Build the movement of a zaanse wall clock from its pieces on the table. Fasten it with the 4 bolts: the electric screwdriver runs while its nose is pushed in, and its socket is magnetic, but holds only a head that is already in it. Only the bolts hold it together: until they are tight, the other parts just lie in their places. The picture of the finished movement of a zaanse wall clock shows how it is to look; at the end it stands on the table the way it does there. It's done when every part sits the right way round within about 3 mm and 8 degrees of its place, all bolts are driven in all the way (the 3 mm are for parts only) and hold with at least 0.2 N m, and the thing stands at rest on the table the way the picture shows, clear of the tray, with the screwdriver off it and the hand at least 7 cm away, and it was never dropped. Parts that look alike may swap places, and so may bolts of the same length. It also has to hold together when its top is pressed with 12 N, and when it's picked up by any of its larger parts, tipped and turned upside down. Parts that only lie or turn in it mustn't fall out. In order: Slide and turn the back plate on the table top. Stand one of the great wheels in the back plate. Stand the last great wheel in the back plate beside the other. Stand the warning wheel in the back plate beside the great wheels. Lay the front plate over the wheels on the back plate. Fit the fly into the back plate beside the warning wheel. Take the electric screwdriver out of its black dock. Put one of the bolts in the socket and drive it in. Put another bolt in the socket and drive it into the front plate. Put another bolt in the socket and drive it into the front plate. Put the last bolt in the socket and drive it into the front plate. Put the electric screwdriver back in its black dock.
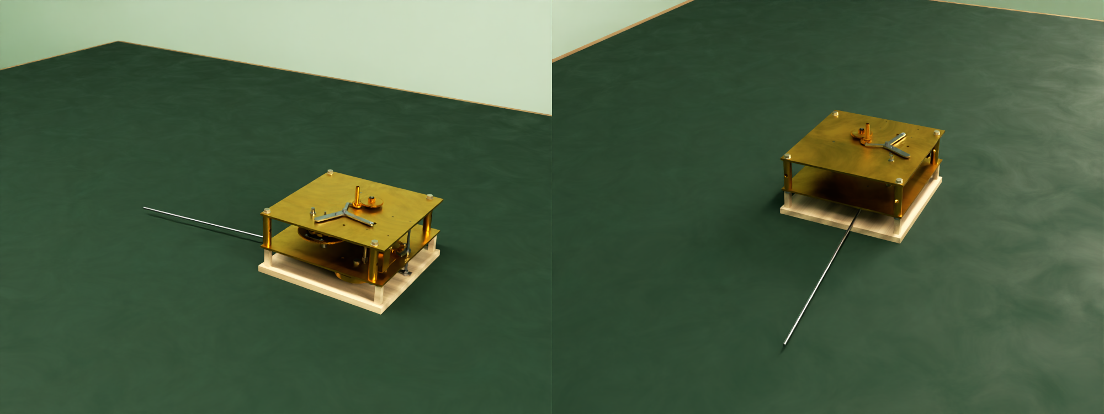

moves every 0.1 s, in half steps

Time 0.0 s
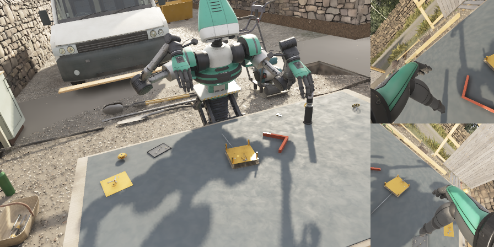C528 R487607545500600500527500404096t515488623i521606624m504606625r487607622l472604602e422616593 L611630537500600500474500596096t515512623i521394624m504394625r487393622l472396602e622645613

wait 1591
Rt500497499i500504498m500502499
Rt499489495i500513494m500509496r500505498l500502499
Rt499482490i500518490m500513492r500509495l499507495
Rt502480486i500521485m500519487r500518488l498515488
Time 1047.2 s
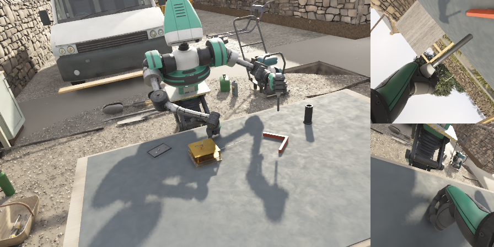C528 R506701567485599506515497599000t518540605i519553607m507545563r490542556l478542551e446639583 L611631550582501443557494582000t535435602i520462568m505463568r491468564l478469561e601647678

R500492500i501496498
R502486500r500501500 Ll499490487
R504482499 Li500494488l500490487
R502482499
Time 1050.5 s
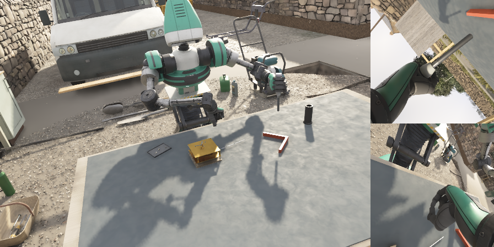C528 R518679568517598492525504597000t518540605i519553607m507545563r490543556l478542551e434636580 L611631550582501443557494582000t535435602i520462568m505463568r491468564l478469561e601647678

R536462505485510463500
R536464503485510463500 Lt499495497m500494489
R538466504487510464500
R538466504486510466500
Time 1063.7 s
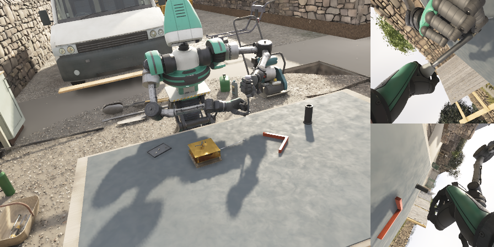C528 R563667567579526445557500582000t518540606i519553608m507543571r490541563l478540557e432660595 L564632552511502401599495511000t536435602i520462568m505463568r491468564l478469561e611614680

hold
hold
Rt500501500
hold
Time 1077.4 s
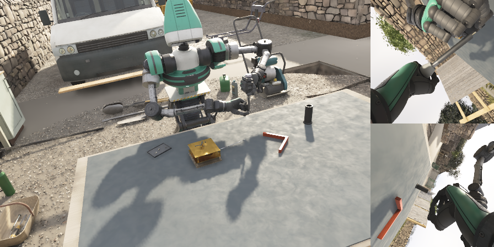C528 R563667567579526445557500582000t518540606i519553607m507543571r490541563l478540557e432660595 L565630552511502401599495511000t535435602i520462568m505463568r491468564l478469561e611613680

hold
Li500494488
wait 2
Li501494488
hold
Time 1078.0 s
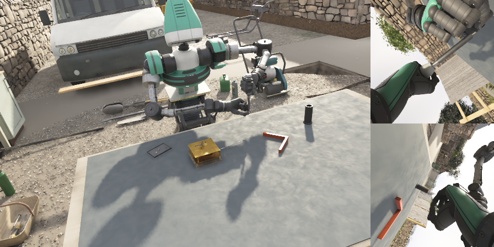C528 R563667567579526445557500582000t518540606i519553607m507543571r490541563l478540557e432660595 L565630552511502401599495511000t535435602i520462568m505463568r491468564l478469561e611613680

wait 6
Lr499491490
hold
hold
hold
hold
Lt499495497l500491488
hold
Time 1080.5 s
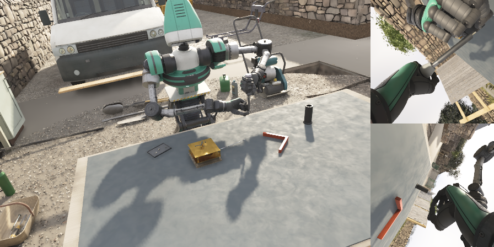C528 R563667567579526445557500582000t518540606i519553607m507543571r490541563l478540557e432660595 L565630552511502401599495511000t535435602i520462568m505463568r491468564l478469561e611613680

Lr499490491
hold
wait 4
Lt498495497
hold
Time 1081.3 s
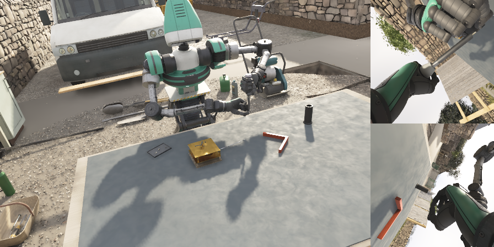C528 R563667567579526445557500582000t518540606i519553607m507543571r490541563l478540557e432660595 L565630552511502401599495511000t535435602i520462568m505463568r491468564l478469561e611613680

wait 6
Li500494488r499491490
hold
hold
Li501494488
hold
R498498501t501508496i501493496r500500499 Lt499495497
R495498505t502514491i503487491m500500498r500500498l501500499
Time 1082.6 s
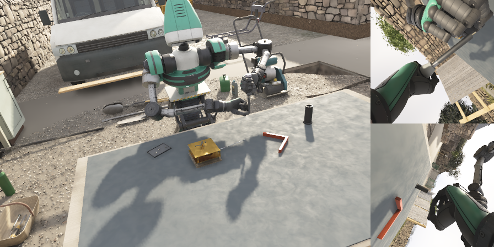C528 R563667567579526445557500582000t518541606i519552607m507543571r490541563l478540557e432660595 L565630552511502401599495511000t535435602i520462568m505463568r491468564l478469561e611613680

R488498507t501511493i502490494m500500499r500500499
R481498510502502500500t501505497i501496498m499500502r500500502l500500501
R472498512504504499500t500495500i499506501r500499503
R462498511509508498500t500498501i499503501m500500502r500499503l500500502
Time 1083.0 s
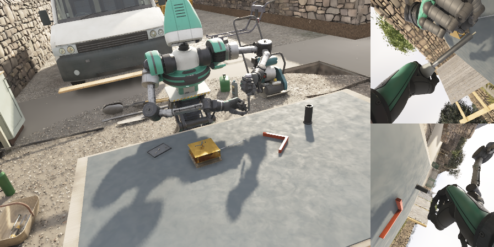C528 R560667569579527444558499581000t518541605i520552607m506543572r490540564l479539557e428661596 L565630552511502401599495511000t535435602i520462568m505463568r491468564l478469561e611613680

R452502509516514496500t500493501i499508501m500500502r500500502l500500502
R444506502520520495500m500500502
R438508499524522496500
R435508496526524496500
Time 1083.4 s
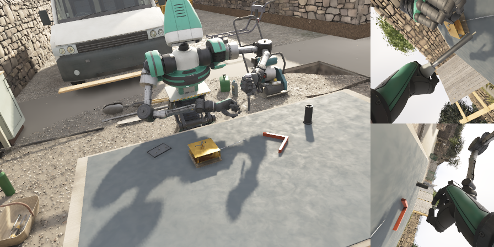C528 R548668569572533439567487573002t518535606i519560608m506543574r490540566l478539559e418665601 L564630552511502401599495511000t535435602i520462568m505463568r491468564l478469561e611613680

R435508496526526494500 Li502494488
R436506494526528494500
R434506492526528494500 L498498501
R433510489528528495500 L496498499
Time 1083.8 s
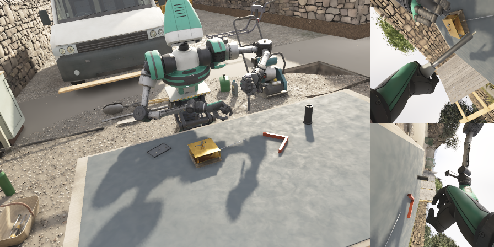C528 R535670568562543434579472555003t518534606i519560608m506543574r490540566l478539559e409671613 L564629552511502401599495511000t535435602i520462568m505463568r491468564l478469561e611613680

R434512492528528495500e475526572 L485500494i501494488
R436510492526528494500 L472502489502498500500
R438508493526526494500 L451504481502496500500
R438508493526526494500 L434508475500494498500
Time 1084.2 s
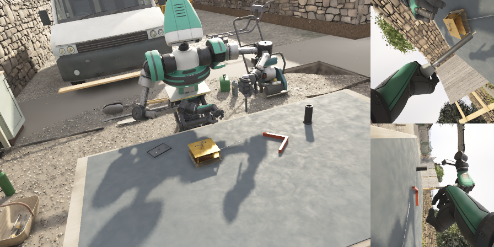C528 R521673566551554433586460533003t518534606i519560608m506543574r490540566l478539559e404675626 L559630549512502401599495512000t535435602i520462568m505463568r491468564l478469561e611616676

R438506491526526496500e494516564 L420514467500494498500
R439504489526528496500 L413516461500492500500e469598428
R437504488528528495500 L407518458500492500500r499490491
R435506490528528495500 L406522457502492500500
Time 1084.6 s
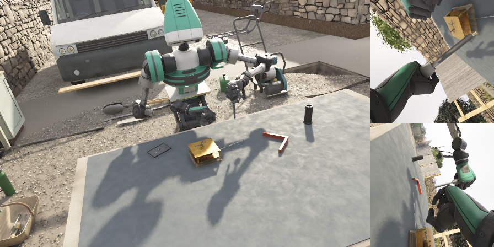C528 R508675564540565436588453508003t518534606i519560608m506543574r490540566l478539559e402677639 L543634541517502401598494517000t535435602i520462568m505463568r491468564l478469561e605634662

R433508489528526495500 L403520459500492500500
R433510487528526495500 L405520459500492500500
R433510487528528495500 L410522463500492500500
R435508490528528497500e510506544 L414522466500492500500
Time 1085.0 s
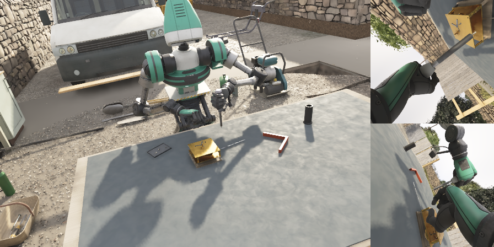C528 R494677561532576443585451482003t518534606i519560608m506543574r490540566l478539559e401677648 L524638533523502403597494522000t535435602i520462568m505463568r491468564l478469561e591649647

R434506492526528494500 L424526473502494500500
R434508492526528494500 L440526477502496500500
R434508492528526495500 L461528484
R435508490528526497500 L477526492
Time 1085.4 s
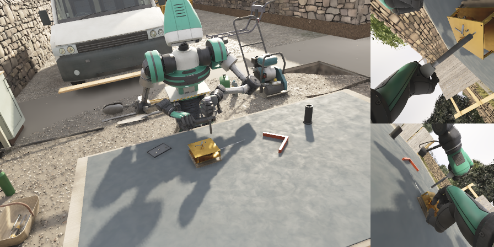C528 R480679560525585454577453456003t518534606i519560608m506543574r490540566l478539559e402677655 L512644527526503403596494526000t535435602i520462568m505463568r491468564l478469561e579657640

R435506488528526497500 L490520498500500500500t499494496
R437506488528528497500e514506510 L496512499
R435506490528528495500
R435506490528526495500 L500500502
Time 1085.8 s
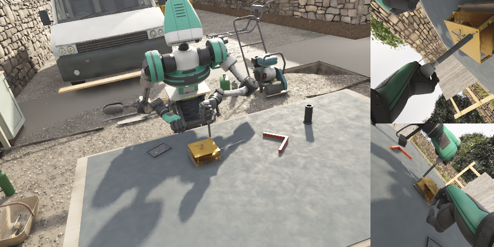C528 R466681558521592467565462434003t518534606i519560608m506543574r490540566l478539559e404678657 L511647527526502404596494526000t535435602i520462568m505463568r491468564l478469561e577659640

R435506490528526497500 Li500494488
R435508488526526496500
R435510488526526496500
R437512488526526496500 Lt499495497
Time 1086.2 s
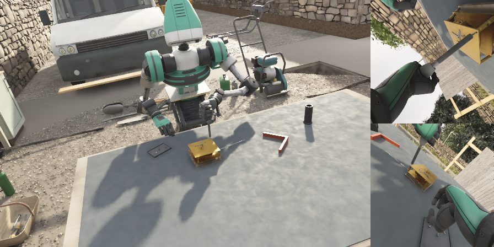C528 R453683556519596481550474418003t518534606i519560608m506543574r490540566l478539559e403678655 L511647527526502403596494526000t535434602i520462568m505463568r491468564l478469561e577659640

R445518490523522498500e505504487 Li501494488
R457524491519518497500 Lm501494489
R471528493513512497500
R486526497506508500500
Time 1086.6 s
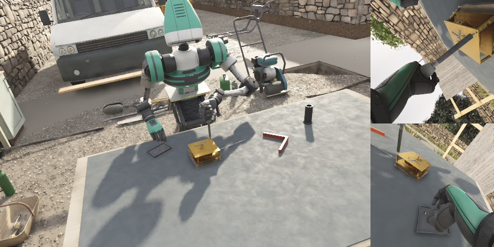C528 R444688554520598493538485409003t518534606i519560608m506543574r490540566l478539559e404679653 L511647527526502403596494526000t535435602i520462568m506463568r491468564l478469561e577659640

R496522499
R500516500 Lr499491490
R500510500500500500500 Lm500494489
hold
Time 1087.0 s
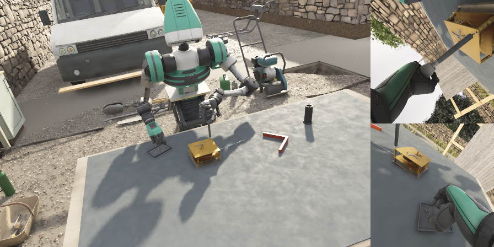C528 R443691554520598493537486408003t518534606i519560608m506543574r490540566l478539559e405679655 L511647527526502403596494526000t535435602i520462568m506463568r491468564l478469561e577659640

hold
hold
hold
Lm499494489
hold
Lt498495497
hold
hold
hold
hold
Li502494488
Lr498490491
Lm500494489l499491486
hold
hold
Lr499490491l500491487
Li501494488
hold
hold
hold
Lm501494489
hold
hold
hold
Ll501491487
hold
Lm500494489
hold
Lt499496497
hold
Lm499494489r499490490
hold
hold
hold
hold
hold
Li500494488
hold
hold
Lm500493489
hold
Ll500491487
Li501494488
hold
hold
hold
Lm501494489r499490491
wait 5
Lm500493489
hold
Li501494489
Ll500490488
hold
Lm499494489
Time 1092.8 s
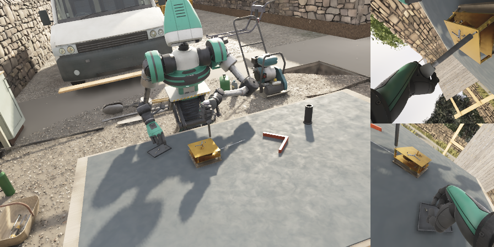C528 R443692554520598493537486408003t518534606i519560608m506543574r490540566l478539559e405679655 L511647527526502403596494526000t535435603i520462568m505463568r491468564l478469561e577659640

hold
hold
Lt499495498l500491487
hold
hold
Li502494488
L500500500
Lt499495496
Lm500494489
L500498500i501494488
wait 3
L500500500
hold
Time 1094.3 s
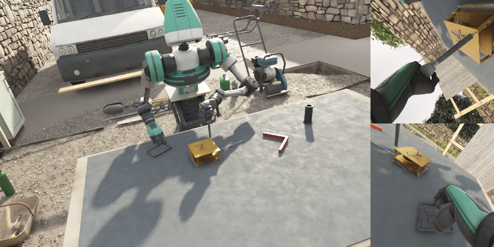C528 R443692554520598493537486408003t518534606i519560608m506543574r490540566l478539559e405679655 L511648527526502403596494526000t535435602i520462568m505463568r491468564l478469561e577659640

Lr499491490
hold
L500500500m501494489
Lt498495497
L500500502
Ll499491487
L500500502i500494488
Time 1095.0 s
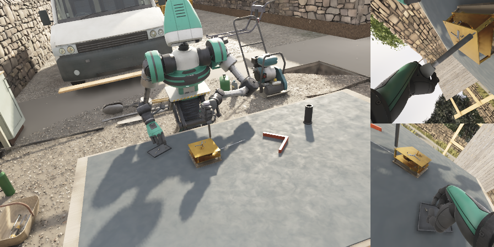C528 R443692554520598493537486408003t518534606i519560608m506543574r490540566l478539559e405679655 L511648527526502403596494526000t535435602i520462568m506463568r491468564l478469561e577660640

Lm500494489
hold
Ll500491487
Li501494488
hold
Lm499494489
hold
L500500502r499490491
L500502502
L500504500
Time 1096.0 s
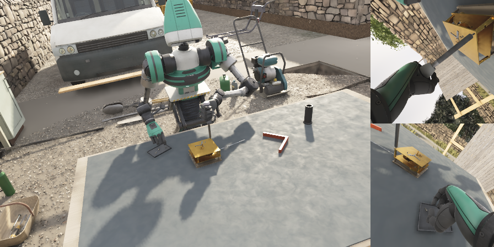C528 R443692554520598493537486408003t518534606i519560608m506543574r490540566l478539559e405679655 L511649527526502403596494526000t535435602i520462568m505463568r491468564l478469561e577660641

L498506500l501491487
L498506500
L500508500
L500510500m500494489
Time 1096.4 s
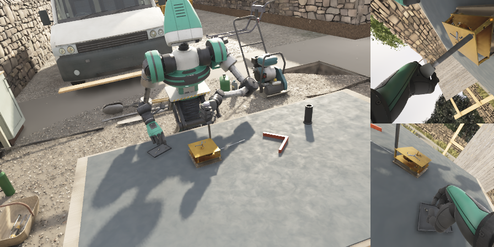C528 R443691554520598493537486408003t518534606i519560608m506543574r490540566l478539559e405679655 L511649527526502403596493526000t535435602i520462568m505463568r491468564l478469561e576660641

L500510500
L500510500
L500512500
hold
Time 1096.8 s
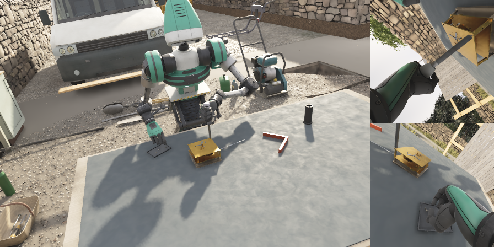C528 R443691554520598493537486408003t518534606i519560608m506543574r490540566l478539559e405679655 L511650527526503403596494526000t535435602i520462568m505463568r491468564l478469561e576660641

hold
Li502494488m501493489
hold
hold
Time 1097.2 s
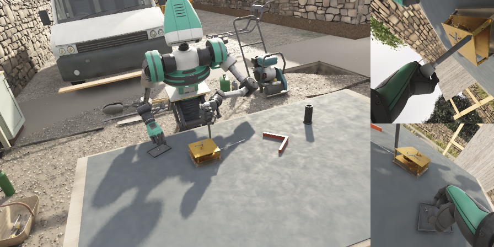C528 R443691554520598493537486408003t518534606i519560608m506543574r490540566l478539559e405679655 L511650527526503403596493526000t535435602i520462568m506463568r491468564l478469561e576660641

L500510502
Li501494488
Ll500491487
hold
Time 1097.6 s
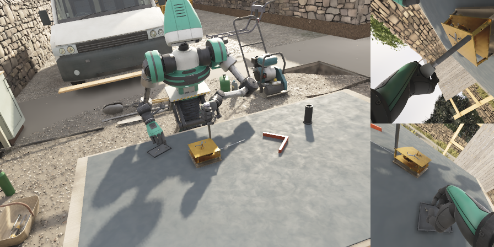C528 R443691554520598493537486408003t518534606i519560608m506543574r490540566l478539559e405679655 L511650527526503403596494526000t535435602i520462568m506463568r491468564l478469561e576660641

Lt499496497
Lm500494489
hold
hold
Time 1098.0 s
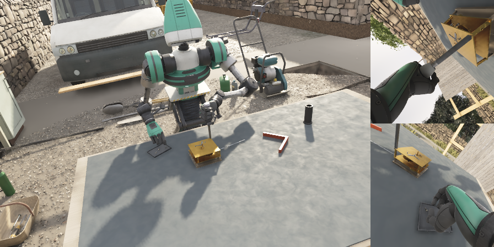C528 R443691554520598493537486408003t518534606i519560608m506543574r490540566l478539559e405679655 L511650527526503403596494526000t535435602i520462568m506463568r491468564l478469561e576660641

L500510500
hold
hold
hold
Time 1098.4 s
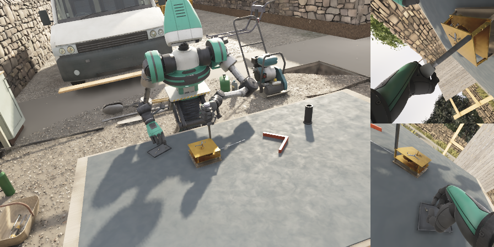C528 R443691554520598493537486408003t518534606i519560608m506543574r490540566l478539559e405679655 L511650527526503403596494526000t535435602i520462568m506463568r491468564l478469561e576660641

Lm499494489
hold
hold
L498510501
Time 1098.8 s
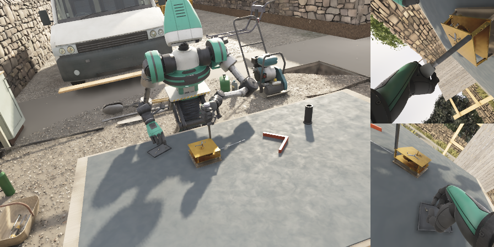C528 R443691554520598493537486408003t518534606i519560608m506543574r490540566l478539559e405679655 L511650527526503403596494526000t535435602i520462568m505463568r491468564l478469561e576660641

hold
hold
L500510500
Lm500494489
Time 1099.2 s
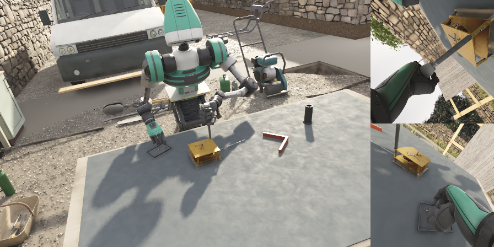C528 R443691554520598493537486408003t518534606i519560608m506543574r490540566l478539559e405679655 L511651527526503403596493526000t535435602i520462568m505463568r491468564l478469561e576660641

Lt499495498
R500500498
Lr499491490
Lm501494489
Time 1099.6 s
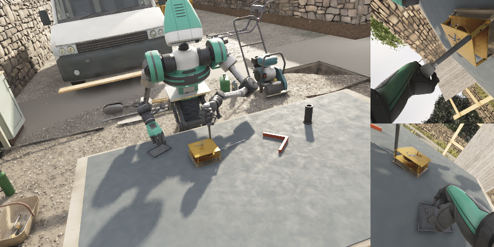C528 R443691554520598493537486408003t518534606i519560608m506543574r490540566l478539559e405679655 L511651527526503404596493526000t535435603i520462568m505464568r491468564l478469561e576660641

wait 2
Lt499495496
hold
Lr499490491
hold
Li500494488
Lm500493489
hold
Li501494488
hold
L500506502
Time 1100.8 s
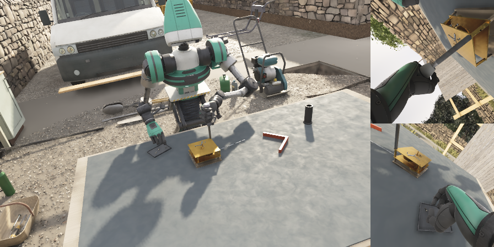C528 R443691554520598493537486408003t518534606i519560608m506543574r490540566l478539559e405679655 L511651527526503403596493526000t535435602i520462568m506463568r491468564l478469561e576660641

L500500502
L500496502t498495497
L500496502
L500488502m499494489
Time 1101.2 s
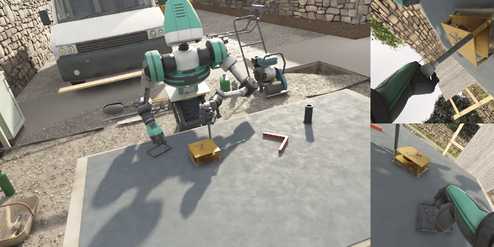C528 R443692554520598493537486408003t518534606i519560608m506543574r490540566l478539559e405679655 L511650527526503403596493526000t535435602i520462568m506463568r491468564l478469561e576660641

L500476502
L500474500
hold
Ll500491488
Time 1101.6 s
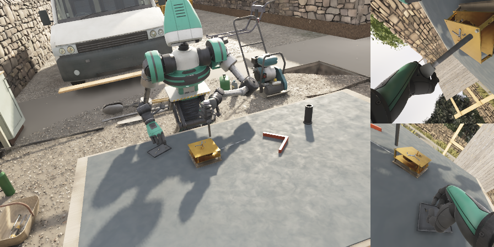C528 R443691554520598493537486408003t518534606i519560608m506543574r490540566l478539559e405679655 L511647527526502403596494526000t535435602i520462568m505463568r491468564l478469561e577659640

hold
hold
L500498502m500493489
hold
hold
hold
hold
Li502494488
Lt499496498m501494489
hold
hold
Lt499495497i501494488l500491487
hold
hold
Lm500494489
hold
hold
hold
Lm499494489
hold
hold
hold
Li500494488
hold
hold
hold
Lt499495496
Li501494488m500494489
hold
hold
hold
hold
hold
hold
Lt498495498m501494489
hold
hold
Ll499489486
hold
Lr498491491
Lm500494489
Lt499495496
Li502494488
hold
hold
hold
Lm499494489
Lr499490491
Li501494488
hold
hold
hold
Lr499490490
hold
Lm500494489
hold
hold
hold
Li500494488
hold
hold
hold
Lm501494489
Lr500490491
hold
Lt499496498i501494487
hold
hold
Lm500494489r499491490
Ll500489486
hold
Li501494488
Lm499494489r498490491
Lt499495497l499489486
hold
hold
hold
hold
hold
hold
hold
Lm500494489
Lr499490490
hold
hold
hold
hold
hold
Lm501494489
hold
Lt498495496
Li502494488
hold
hold
Li501494488m500494489r499490491
hold
hold
Lt499495498
Lm499494489
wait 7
Lt498494496
Lm500494489
hold
hold
Li500494488
hold
hold
Li501494488
hold
Lt499494496
Lm501494489
Lr499491490
hold
hold
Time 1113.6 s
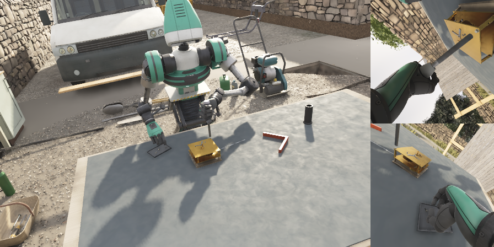C528 R443692554520598493537486408003t518534606i519560608m506543574r490540566l478539559e405679655 L511647527526502403596494526000t535435602i520462568m505463568r491468564l478469561e577659640

hold
hold
Lm500494489l499489487
hold
hold
hold
Lm499494489
Lr499490491
hold
Lt499495496
hold
Li502494488
hold
Lm500494489
hold
Li501494488
Ll499489486
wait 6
Lt499496498m501494489
hold
hold
hold
Lt498495497i500494488
Lm500494489
hold
L500496500
L500492500
L500486500
L500480502m499494489
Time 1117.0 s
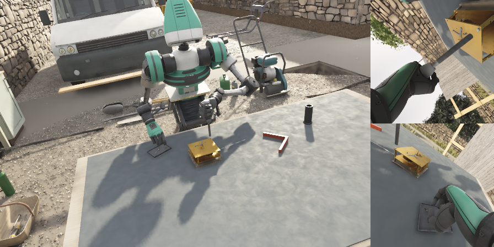C528 R443692554520598493537486408003t518534606i519560608m506543574r490540566l478539559e405679655 L511646526526502403596494526000t535435602i520462568m506463568r491468564l478469561e577658639

L500476502
L500474502i501494488
L500476502
L500480500
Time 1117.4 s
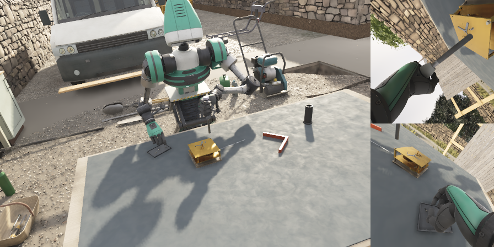C528 R443692554520598493537486408003t518534606i519560608m506543574r490540566l478539559e405679655 L511641527526502403596494526000t535435602i520462568m505463568r491468564l478469561e578656638

L500484500
hold
hold
Lm500494489
hold
Li502494489r499491490
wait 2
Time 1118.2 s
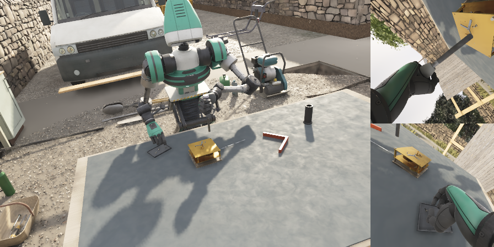C528 R443692554520598493537486408003t518534606i519560608m506543574r490540566l478539559e405679655 L511639527526502403596494526000t535435602i520462568m505463568r491468564l478469561e578655637

hold
B500495500
Lt499495497 B500486500
B500476500
Li501494488m501494489 B500467500
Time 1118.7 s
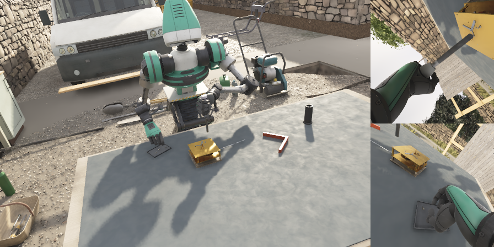C528 R439691553520598493537486408003t518534606i519560608m506543574r490540566l478539559e400679653 L507639526526502403596494526000t535435602i520462568m505463568r491468564l478469561e574655636

B500458501
B500450501
B500445501
B500441501
